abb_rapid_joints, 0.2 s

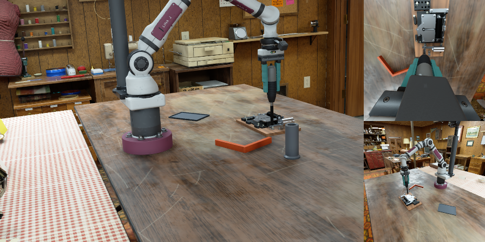R joints 8 34 88 -19 69 -112, 442 -65 160, 0 0 -100, 99 -10 0, 32. Camera -315 -1402 450, 29 92 -25, 95 -32 -7
MoveAbsJ [8.4,33.7,87.6,-18.9,68.9,-111.5], vmax, fine, tool0;
g_MoveTo 32.2;

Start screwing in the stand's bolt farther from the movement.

MoveAbsJ [7.6,31.4,91.3,-19.2,67.3,-109.7], vmax, fine, tool0;
g_MoveTo 0.3;
